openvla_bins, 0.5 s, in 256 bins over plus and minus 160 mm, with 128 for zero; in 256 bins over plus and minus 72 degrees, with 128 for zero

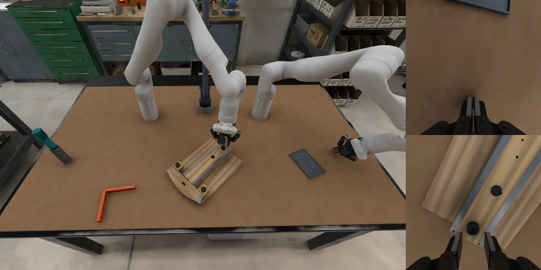R 98 29 853, -1 65 76, -97 -20 16, 30. L 669 73 909, -18 21 96, -32 -94 14, 1. Camera 772, 0 -65 -76

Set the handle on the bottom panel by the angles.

129 122 110 128 131 126 46 124 115 112 127 127 130 0
